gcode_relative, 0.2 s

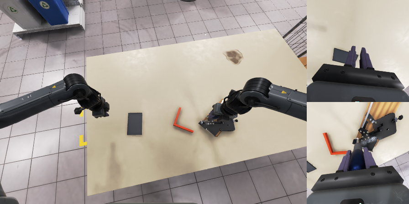R 391 -331 182, 1 -1 -100, -26 -97 0, 35. L 419 271 147, -1 0 -100, 99 17 0, 17. Base. Head 0 69. Camera 216 0 844, 36 0 -93, 0 -100 0

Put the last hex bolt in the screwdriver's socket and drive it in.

T1 G91 G1 X0.0 Y0.0 Z0.0 A0.0 B0.0 C0.0 S0.0
